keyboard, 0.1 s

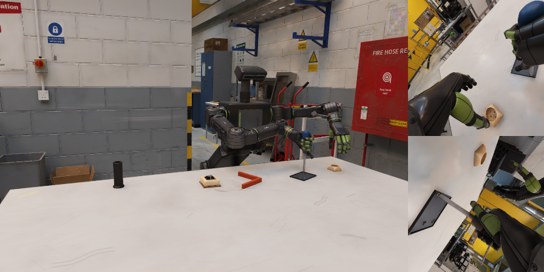R 498 337 1398, -11 26 -96, 99 15 -8, 0, tips 66 96 79, 21 37 82, 6 29 70, -10 27 66, -27 39 74. L 675 348 1484, 1 100 0, -9 0 100, 85, tips 15 3 125, 21 -97 125, 4 -97 125, -12 -98 122, -28 -97 106. Base. Camera 468, 0 19 98, 100 -1 0

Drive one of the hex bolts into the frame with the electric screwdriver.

-
